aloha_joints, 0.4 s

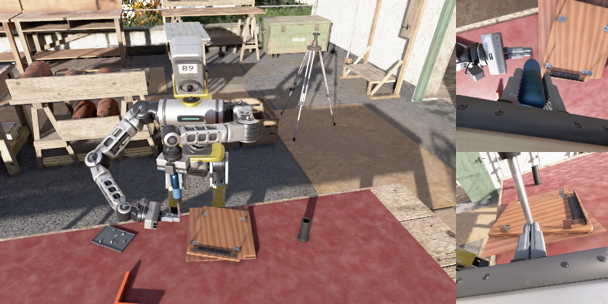R joints 49 41 -74 82 -29 50 -102, 446 -37 80, -3 98 -19, 100 3 0, 1. L joints 103 7 -88 78 -78 96 -121, 445 -27 253, 0 1 -100, 22 97 1, 32. Torso joints 368. Base. Camera 1407 168 1005, -85 0 -53, 0 100 0
[1.796, 0.119, -1.536, 1.368, -1.364, 1.672, -2.106, 0.29, 0.852, 0.722, -1.293, 1.429, -0.512, 0.872, -1.783, 0.01, 0.368, 0.000, 0.000, 0.000]

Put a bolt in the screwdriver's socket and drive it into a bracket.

[1.799, 0.119, -1.536, 1.371, -1.367, 1.673, -2.103, 0.20, 0.852, 0.722, -1.293, 1.428, -0.512, 0.872, -1.783, 0.12, 0.368, 0.000, 0.000, 0.000]
